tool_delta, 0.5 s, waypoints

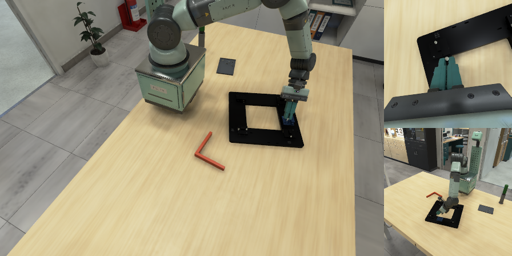R 403 672 581, -15 80 -59, -97 0 25, 6. Camera 743, -1 79 61, 100 1 0

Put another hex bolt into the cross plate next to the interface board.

R500487533502507498497
